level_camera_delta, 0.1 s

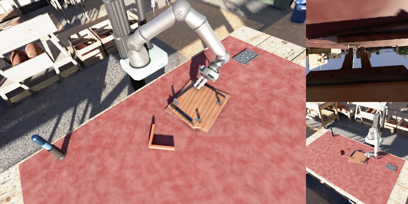R 160 770 716, -72 47 -51, 58 2 -81, 15. Base. Camera 808, -11 77 62, 99 15 0

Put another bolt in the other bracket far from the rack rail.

R500500500500500500497
